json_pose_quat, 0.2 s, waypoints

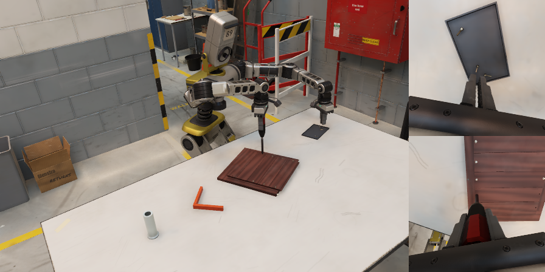R 392 -150 188, 0 1 -100, 27 -96 -1, 32. L 561 253 53, 1 1 -100, -80 59 0, 6. Base. Camera 1095 -1466 982, -55 68 -49, 81 58 -11
{"right": {"position": [0.392, -0.150, 0.188], "rotation": [0.003, -0.991, -0.137, 0.001], "gripper": 0.032}, "left": {"position": [0.561, 0.253, 0.053], "rotation": [0.005, -0.450, 0.893, 0.004], "gripper": 0.006}, "base": [0.000, 0.000, 0.000]}

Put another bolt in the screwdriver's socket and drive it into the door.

{"right": {"position": [0.391, -0.149, 0.188], "rotation": [0.001, -0.991, -0.137, 0.000], "gripper": 0.000}, "left": {"rotation": [0.011, -0.450, 0.893, 0.004], "gripper": 0.008}}
